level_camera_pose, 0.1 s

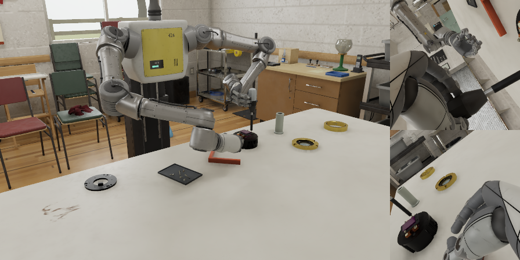R 131 486 1175, 3 43 90, 99 10 -8, 0, tips 18 39 122, 19 62 124, 7 47 81, -11 44 72. L 245 380 1378, 69 12 -71, 72 -1 70, 27, tips 15 -28 134, 25 -70 135, 7 -71 135, -10 -71 131. Base. Camera 583, -1 35 94, 100 2 0
R533621544503543590599510492000t500500500i500500500m500500500r500500500 L561595595569512429572499570027t500500500i500500500m500500500r500500500 B500500500

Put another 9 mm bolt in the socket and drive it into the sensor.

Ri500499500 L561594594569512429572499570012t498469489i498517494m499508497r500505499
